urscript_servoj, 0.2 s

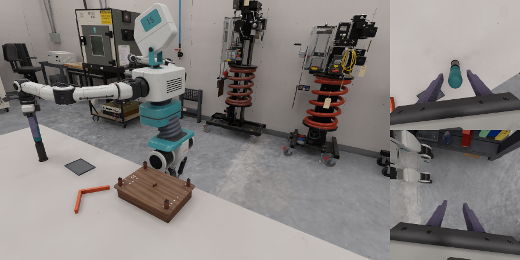R joints 101 44 -86 101 -80 100 -31, 457 -199 267, 1 0 -100, 100 -2 1, 50. L joints 93 69 -91 68 -90 91 59, 482 549 176, 1 1 -100, 86 -50 0, 74. Torso joints 355. Base. Camera -778 1074 687, 42 -81 -40, -88 -48 4
servoj([1.7672, 0.7597, -1.4938, 1.7542, -1.3963, 1.7476, -0.5337]) # right
rq_move(156) # right
servoj([1.6218, 1.2027, -1.5954, 1.1875, -1.5718, 1.5946, 1.0285]) # left
rq_move(108) # left
set_torso([0.355])
set_base([0.000, 0.000, 0.0000])

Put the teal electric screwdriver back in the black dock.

servoj([1.7575, 0.7621, -1.4988, 1.7591, -1.4048, 1.7372, -0.5334]) # right
servoj([1.6785, 1.1941, -1.5704, 1.1759, -1.5817, 1.6775, 1.0259]) # left
set_torso([0.361])
